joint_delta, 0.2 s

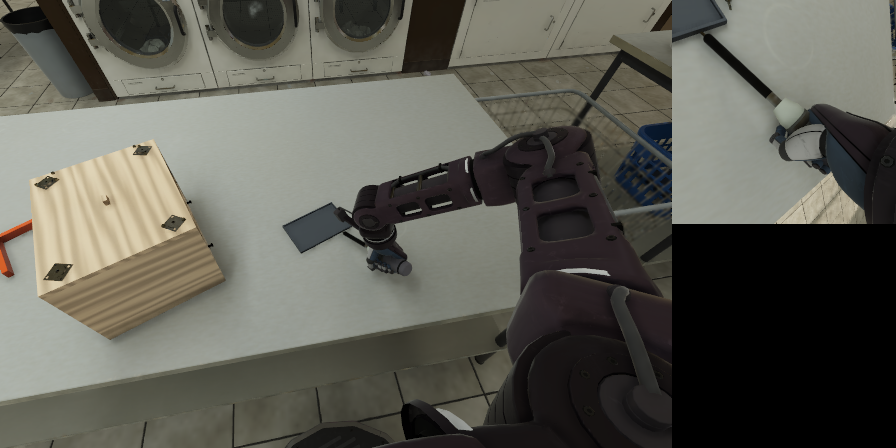R joints 78 53 -117 97 77 -71 122, 390 -265 18, -34 40 -85, 15 -87 -47, 0, tips 30 53 86, 17 30 59, 5 29 59, -8 26 55, -18 25 53. Torso joints 680. Base. Head -26 51. Camera 119 -36 635, 56 -27 -78, -44 -90 0

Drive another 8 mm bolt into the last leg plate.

R502502500505500497502500t499502499i502509487m500509491r499510491l500509486 B500500500 E501500
